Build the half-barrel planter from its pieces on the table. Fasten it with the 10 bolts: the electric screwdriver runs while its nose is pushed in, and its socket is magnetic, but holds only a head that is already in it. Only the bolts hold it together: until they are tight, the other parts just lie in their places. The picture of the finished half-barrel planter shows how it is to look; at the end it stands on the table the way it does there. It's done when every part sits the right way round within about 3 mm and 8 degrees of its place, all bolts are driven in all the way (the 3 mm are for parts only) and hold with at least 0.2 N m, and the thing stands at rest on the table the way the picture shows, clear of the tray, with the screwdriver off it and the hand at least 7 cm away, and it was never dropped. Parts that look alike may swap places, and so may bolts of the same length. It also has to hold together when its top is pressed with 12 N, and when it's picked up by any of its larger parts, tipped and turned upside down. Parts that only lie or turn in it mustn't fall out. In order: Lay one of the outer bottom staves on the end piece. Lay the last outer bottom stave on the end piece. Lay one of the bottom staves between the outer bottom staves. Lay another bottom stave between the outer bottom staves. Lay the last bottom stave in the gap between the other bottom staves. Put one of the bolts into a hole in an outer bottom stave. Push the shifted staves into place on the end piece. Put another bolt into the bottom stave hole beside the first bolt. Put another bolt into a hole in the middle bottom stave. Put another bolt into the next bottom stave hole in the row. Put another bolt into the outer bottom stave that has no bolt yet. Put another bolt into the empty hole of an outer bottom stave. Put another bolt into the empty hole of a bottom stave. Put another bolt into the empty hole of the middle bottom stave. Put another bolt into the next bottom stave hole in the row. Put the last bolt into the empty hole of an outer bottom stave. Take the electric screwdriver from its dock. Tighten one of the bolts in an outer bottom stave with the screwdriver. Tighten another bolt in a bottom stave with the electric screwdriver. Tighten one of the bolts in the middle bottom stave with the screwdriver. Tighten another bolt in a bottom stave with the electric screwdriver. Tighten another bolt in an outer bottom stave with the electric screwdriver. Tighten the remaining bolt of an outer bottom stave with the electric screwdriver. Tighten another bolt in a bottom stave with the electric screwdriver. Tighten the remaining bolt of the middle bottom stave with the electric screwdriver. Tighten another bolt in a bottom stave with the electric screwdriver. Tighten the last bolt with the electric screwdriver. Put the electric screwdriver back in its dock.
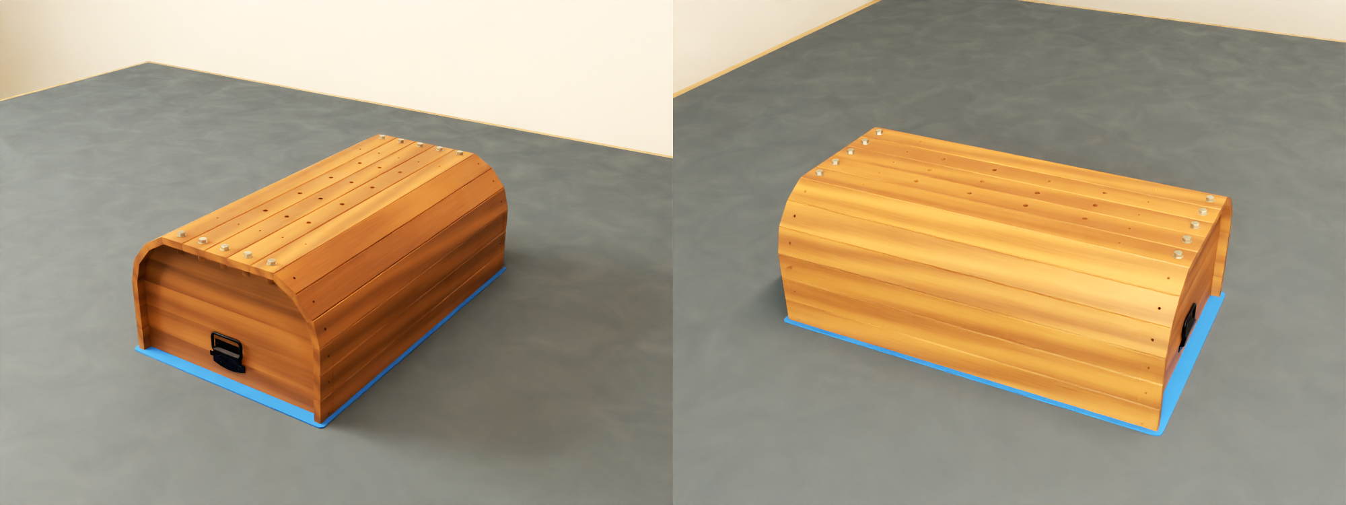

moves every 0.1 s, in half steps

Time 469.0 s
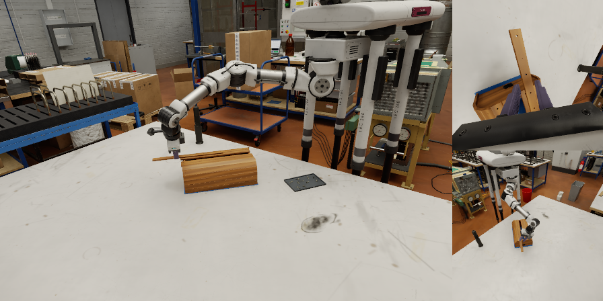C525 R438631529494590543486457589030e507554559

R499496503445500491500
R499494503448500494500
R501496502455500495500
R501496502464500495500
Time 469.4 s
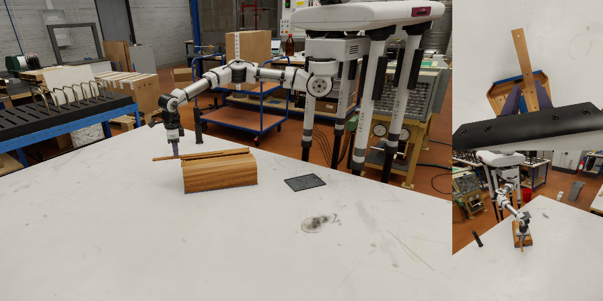C525 R438630529498600510485490598030e510555576

R511496504475500494510
R529496508485500496500
R544498512
R546496513
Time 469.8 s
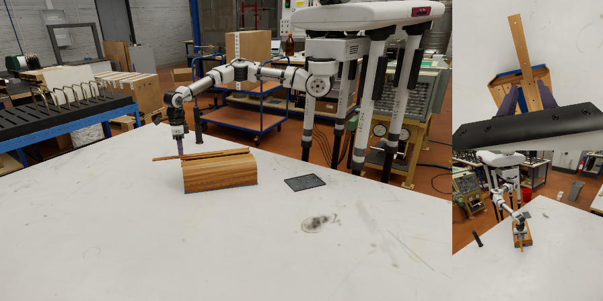C525 R444629531500600500485500599040e513555586

R539496512
R529498508
R518500505
R508500503
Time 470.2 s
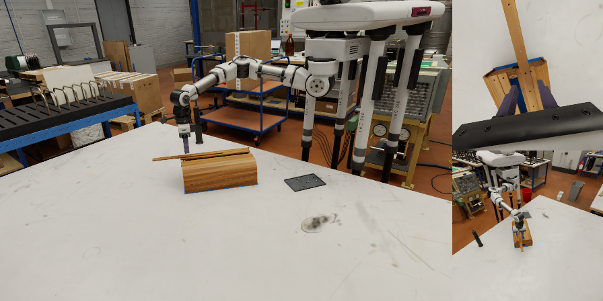C525 R449629533500600500485500599040e516552592

R505500502
hold
hold
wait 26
R500502500500500500496
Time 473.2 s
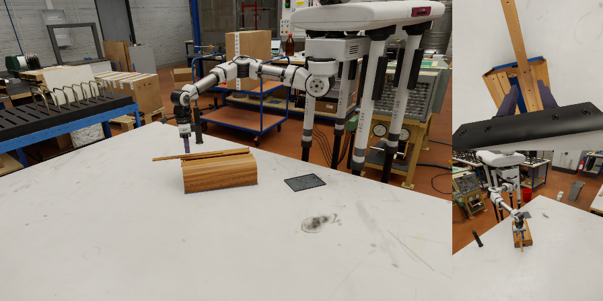C525 R450629533500600500485500599040e516552592

R498512501
R497522499500502500500
R499524498
R501520497500500500506
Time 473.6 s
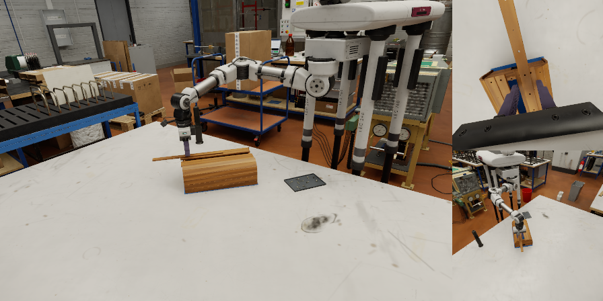C525 R450633533500600501486500599035e515554592

R502514499
R500510500
R500506500
R500504500
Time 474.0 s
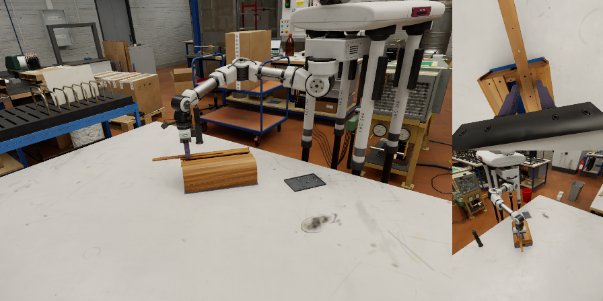C525 R450635533500600500485500599035e515555592

R501502502500500500503
R501502502500500500496
hold
hold
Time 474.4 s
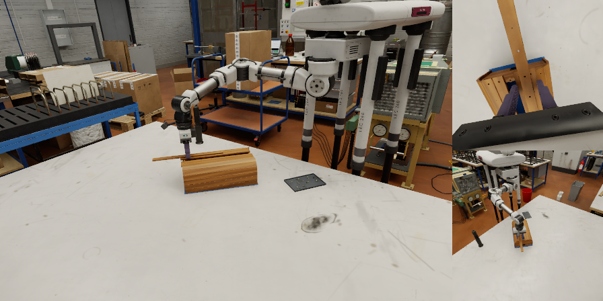C525 R450635533500600500485500599038e515555592

R500500500500500500496
hold
R500500500500500500496
R500500500500500500496
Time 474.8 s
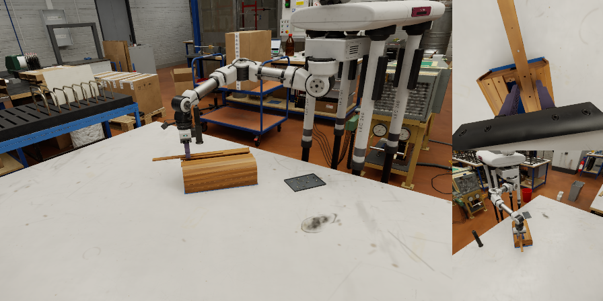C525 R450635533500600500485500599034e515555592

hold
hold
R500500500500500500496
hold
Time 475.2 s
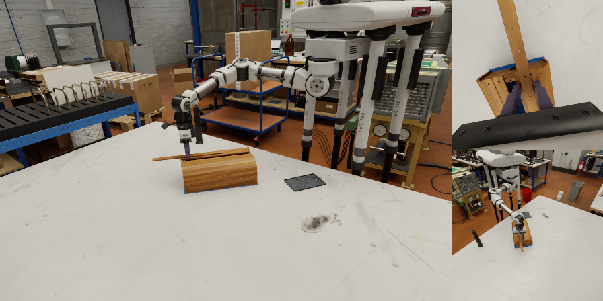C525 R450635533500600500485500599028e515555592

hold
R500500500500500500496
hold
R500500500500500500496
hold
R500500500500500500496
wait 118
R500490500
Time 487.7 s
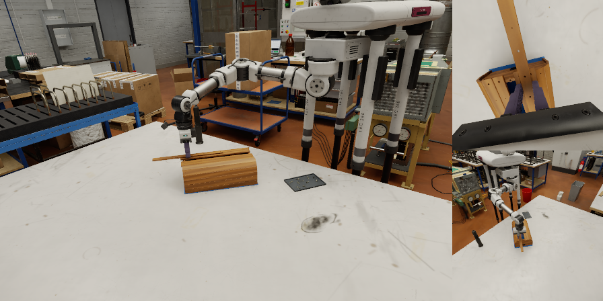C525 R450635533500600500485500599021e515555592

R504478498
R519478498503500501500
R540488496
R566496494507500501500
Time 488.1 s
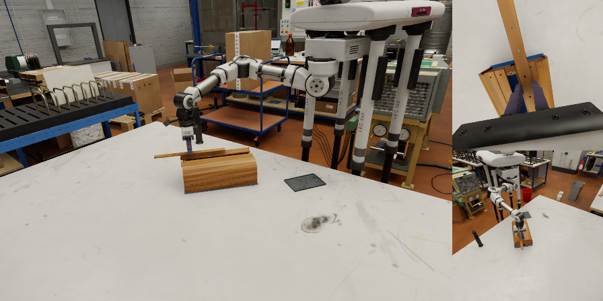C525 R454632532499600502485498599021e517552593

R588498493510500502500e521474525
R597500493512500501500
R595502494511500499500
R580502495508500498500
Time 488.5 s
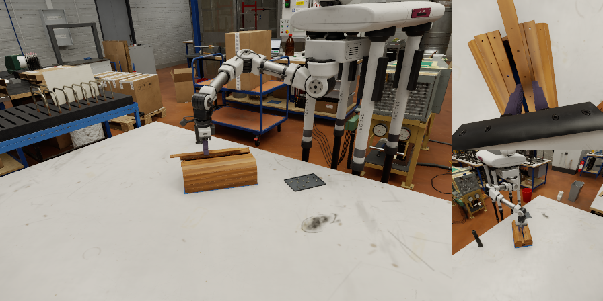C525 R472631531498600509485491599021e521546598

R560504495506500499500
R536508496
R519512498502500499500
R506516499
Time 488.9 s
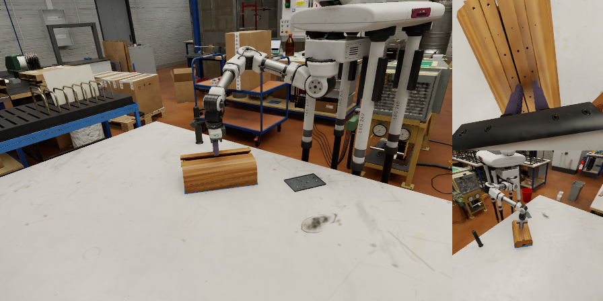C525 R481633530498599512485488598021e522544599

R502514499
R500510500
R498506501
hold
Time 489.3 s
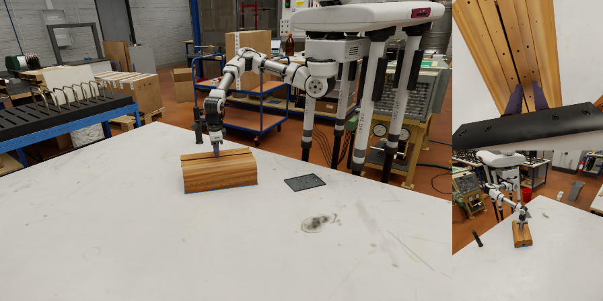C525 R481635530498599512485488598021e521545599

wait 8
R499502498
R499500498
R498498496
R499498494
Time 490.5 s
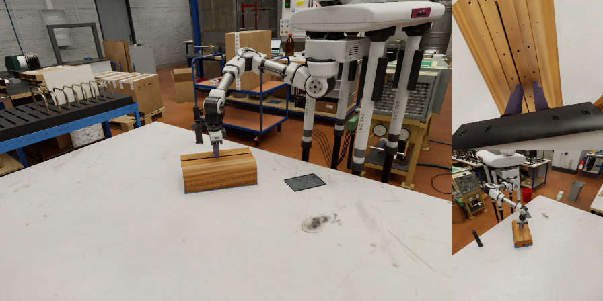C525 R481635530498599512485488598021e521545598

hold
hold
R499500498
hold
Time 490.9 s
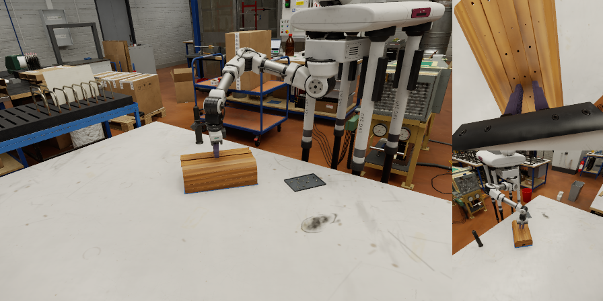C525 R481635529498599512485488598021e521545598

R501500497
R501500497
hold
R501500497
R500500496
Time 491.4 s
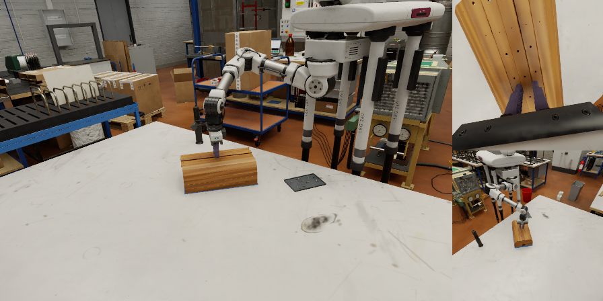C525 R481635529498599512485488598021e521545597

hold
R500500500500500500500
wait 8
R500502500
R500502500495500498500
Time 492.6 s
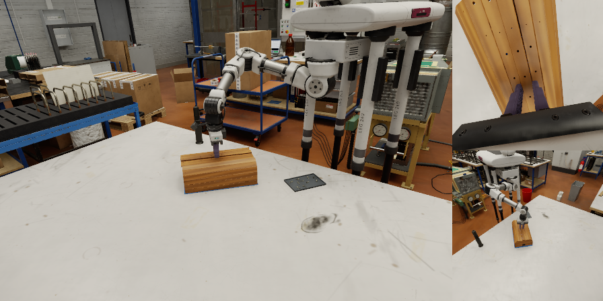C525 R481635529498599512485488598021e521545597

R500502500488500497500
R500500500479500499500
R502500499477500498500
R501500497476500496500
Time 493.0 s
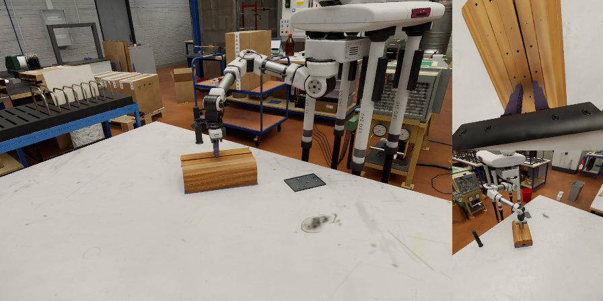C525 R482635529500600498485502599021e524548604

R501500497480500496500
R499502498486500498500
R501500497491500500500
R501502497
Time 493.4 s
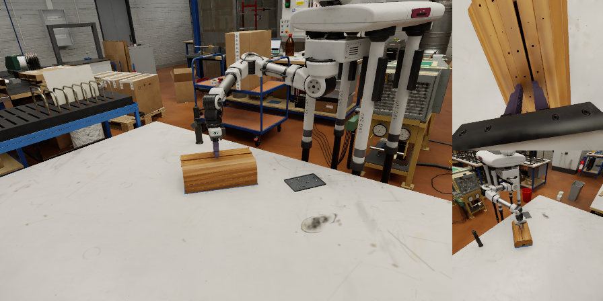C525 R482635528501599489485511598021e527552609

hold
R500502500499500498500
hold
hold
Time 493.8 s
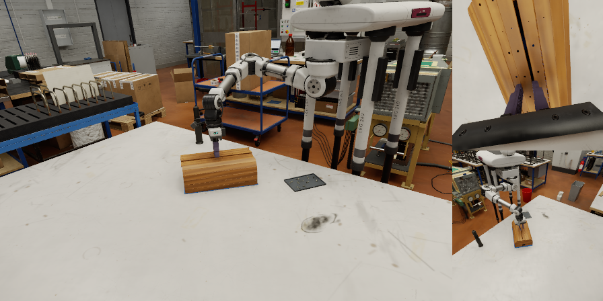C525 R482635528502599488485512598021e527552609

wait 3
R500502500
hold
hold
R499502503
R498502505
hold
R500500500
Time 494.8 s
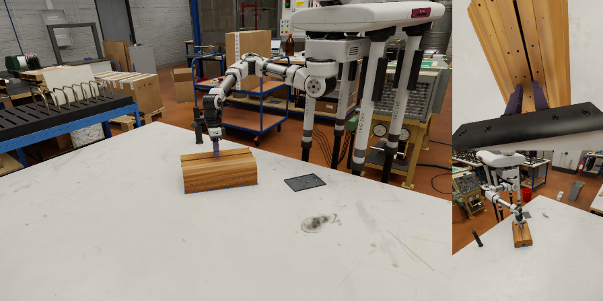C525 R482635529502599488485512598021e527552609

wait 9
R498502501
hold
R499500503
R499500503
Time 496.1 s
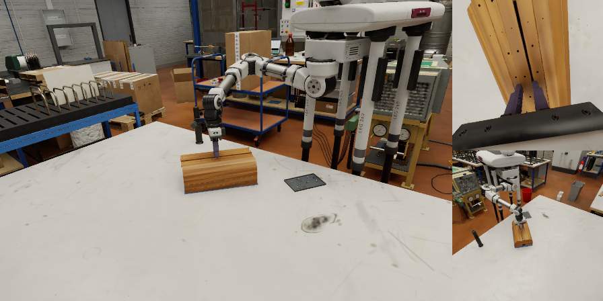C525 R481635529502599488485512598021e527552609

R500500504
hold
R499500503
R499500503
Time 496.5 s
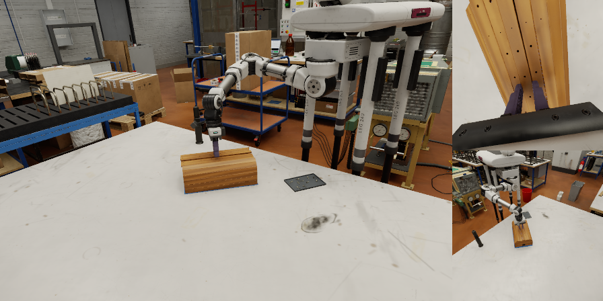C525 R481635529502599488485512598021e527552610

hold
R499500503
R499500503
hold
R499500503
hold
R500500504
R500500500
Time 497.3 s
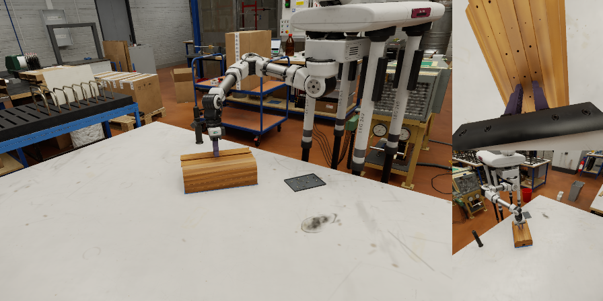C525 R481635530502599488485512598021e527552610

hold
hold
hold
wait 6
R500502500505500502500
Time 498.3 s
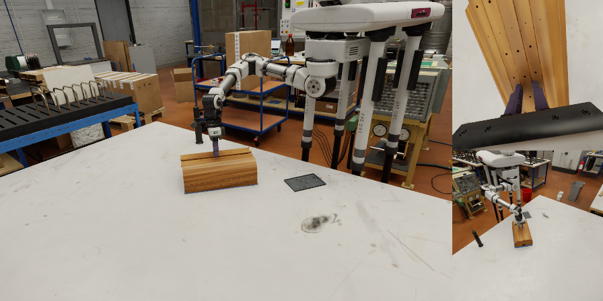C525 R481635530502599488485512598021e527552610

R500502500510500502500
R500502500512500503500
R500502500512500503500
R500502500512500501500
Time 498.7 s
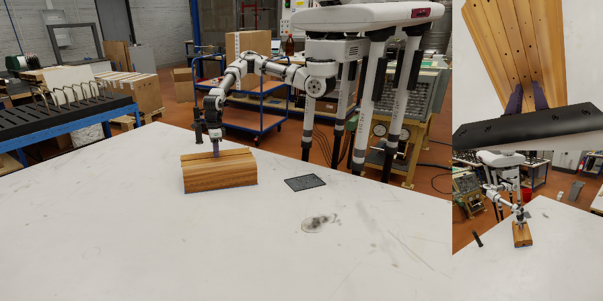C525 R481636530500600497485503599021e525550606

R500500500507500501500
R500500500504500500500
hold
hold
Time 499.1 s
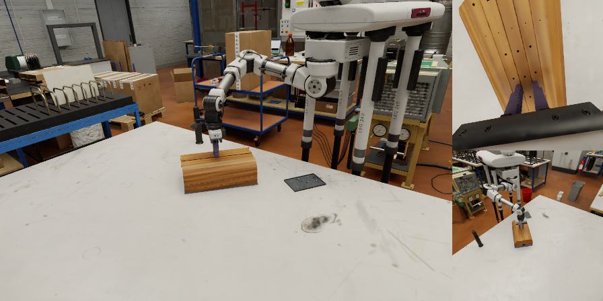C525 R481636529500600500485500599021e524548604

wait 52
R500500500500500500514
R500500500500500500505
hold
hold
hold
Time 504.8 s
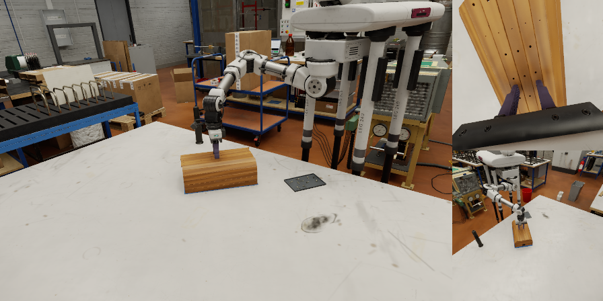C525 R481636530500600500485500599031e524548604

hold
R500498500
R500486500
R500470500500500500510
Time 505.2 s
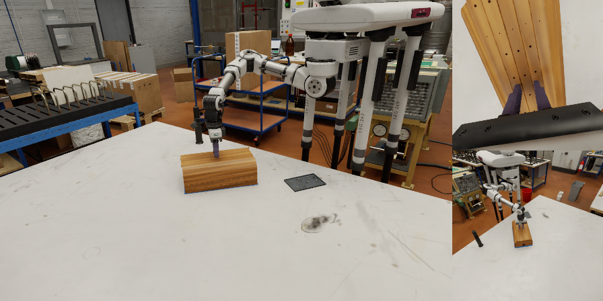C525 R481634529500600500485500599026e524548604

R489468496
R471478492
R445492482
R420502472
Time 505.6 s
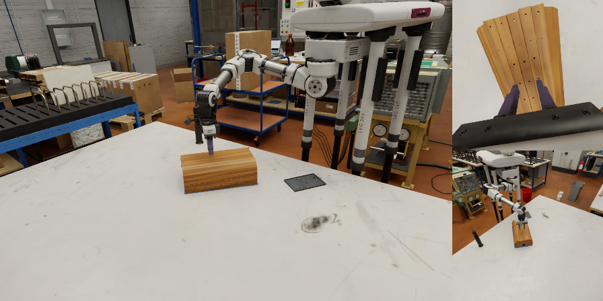C525 R473630527500600500485500599036e522547601

R404508467
R398510463
R396510464
R399508467501500502500
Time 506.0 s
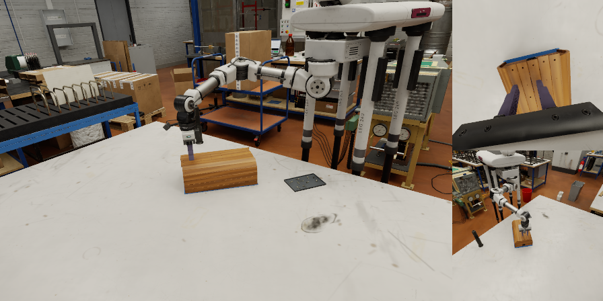C525 R453632520501600500485500599036e513554587

R413506471
R431508478
R455516486
R479524493
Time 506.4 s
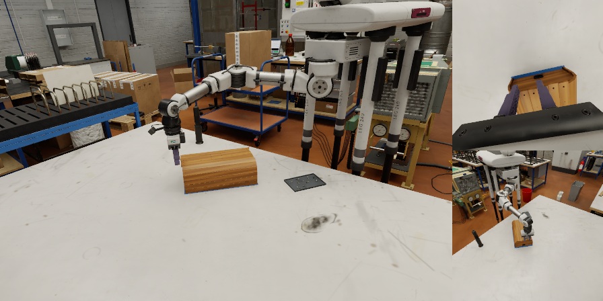C525 R440634515501600500485500599036e509559573

R493524499
R498518501
R501512502
R500508500
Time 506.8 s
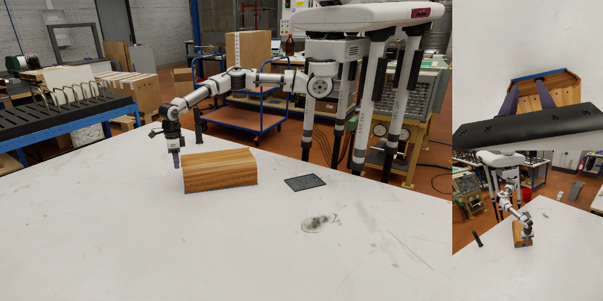C525 R440638515500600500485500599036e508561572

hold
hold
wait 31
R504500500
R509500500
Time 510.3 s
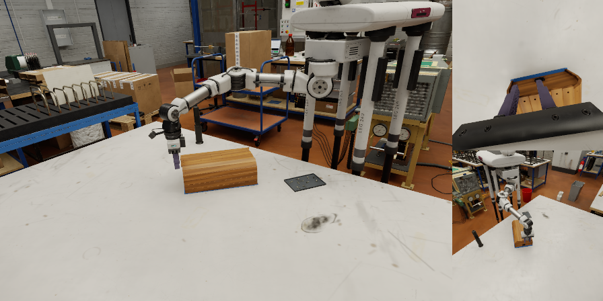C525 R440638515500600500485500599036e508562573

R509498500
R507500501
R504500500
R503500501
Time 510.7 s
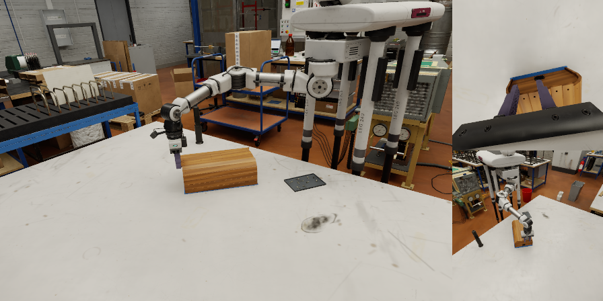C525 R442638516500600500485500599036e508561574

R503500501
R504500500
hold
hold
hold
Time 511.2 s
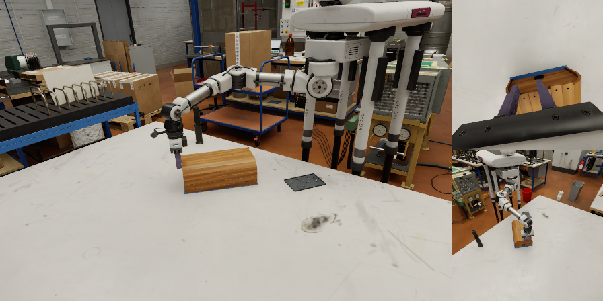C525 R442638516500600500485500599036e509561574

hold
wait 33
R503500501
hold
R504500500
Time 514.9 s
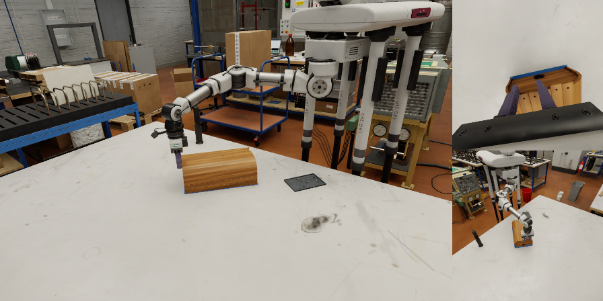C525 R443638516500600500485500599036e509561575

hold
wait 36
R498502501
R488502499
R479500508
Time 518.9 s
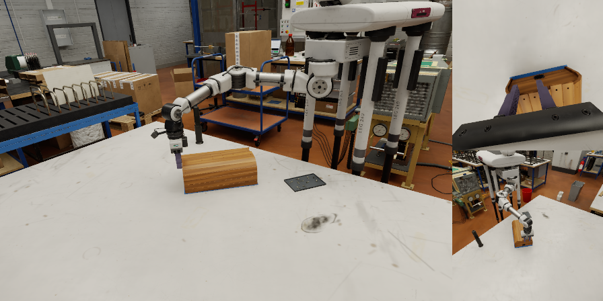C525 R442638516500600500485500599036e509561574

R483498528
R487498551
R491498564
R492500562
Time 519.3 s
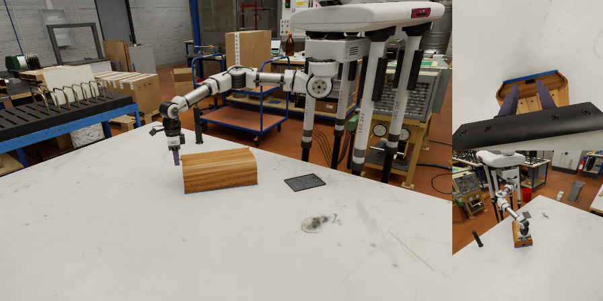C525 R439638524500600500485500599036e510561578

R499500545
R503500525
R506500513
R506500504
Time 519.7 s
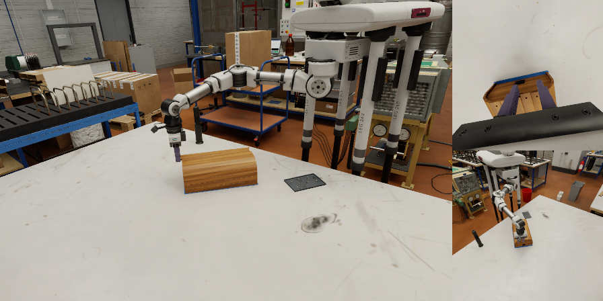C525 R439638531500600500485500599036e511561583

R506500504
hold
R504502503
R504502503
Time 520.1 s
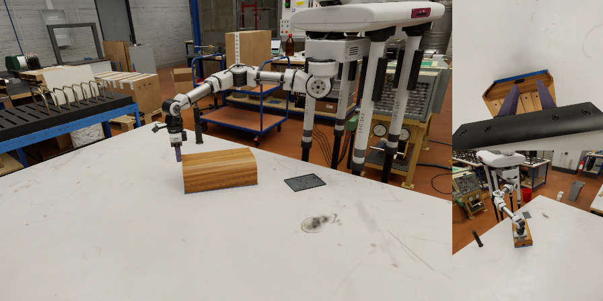C525 R440638531500600500485500599036e511560584

hold
hold
hold
hold
hold
hold
hold
hold
hold
hold
hold
hold
hold
hold
hold
hold
hold
hold
hold
hold
hold
hold
hold
hold
hold
hold
hold
hold
hold
hold
hold
hold
R501500502
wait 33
R503500501
hold
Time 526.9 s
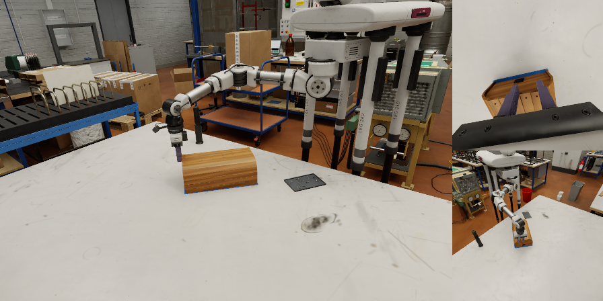C525 R441638531500600500485500599036e512560584

hold
R501502502
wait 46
R496500502
R487500500
R481490498
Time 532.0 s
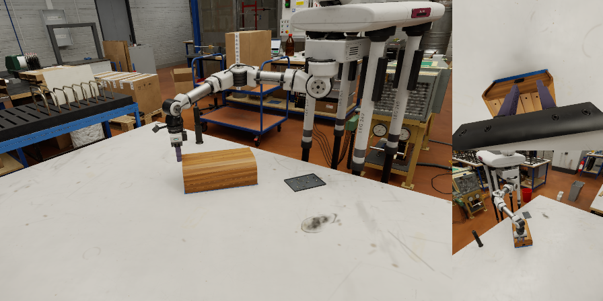C525 R440638531500600500485500599036e511560583

R484474499
R490448498
R496422497
R499406498
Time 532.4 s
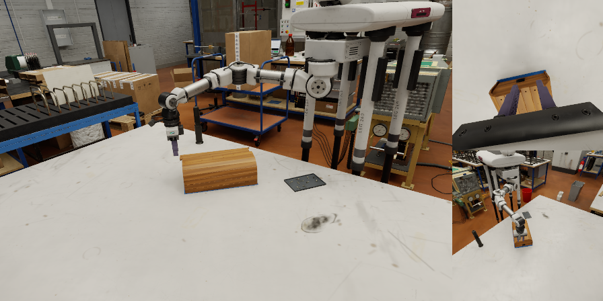C525 R437628531500600500485500599036e511556582

R500408500
R500424500
R500442500
R500460500
